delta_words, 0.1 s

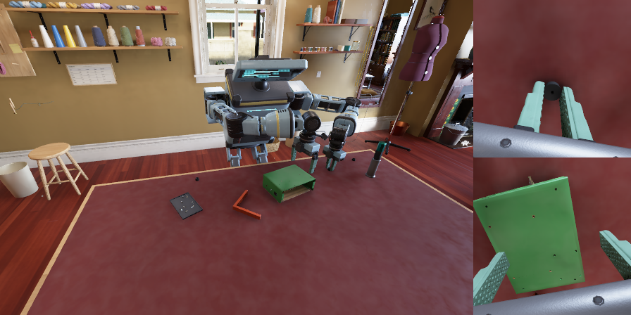R 300 525 828, -2 100 -1, 46 0 -89, 109. L 534 668 1020, 0 100 1, 47 1 -88, 20. Base. Camera 688, 0 51 86, 100 0 0

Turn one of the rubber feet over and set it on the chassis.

R left 9 up 4 away 2 tipaway 1 ccw 3 tipright 4 close 40 L left 2 up 12 near 1 tipleft 1 close 3 B500500500
